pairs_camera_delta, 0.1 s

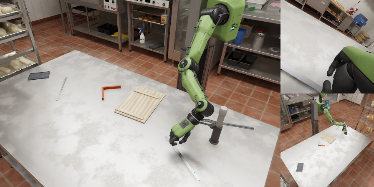R 180 246 1015, -13 81 57, -91 13 -40, 4, tips 17 33 107, 18 60 108, 7 44 74, -10 40 66. Base. Camera 845, 0 -81 -59

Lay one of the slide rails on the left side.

position x=-6 y=+2 z=-1 grip=+1 thumb thumb_x=+0 thumb_y=+0 thumb_z=+0 index index_x=+0 index_y=+0 index_z=+0 middle middle_x=+0 middle_y=+0 middle_z=+0 ring ring_x=+0 ring_y=+0 ring_z=+0 | base forward=+0 left=+0 turn_left=+0.0
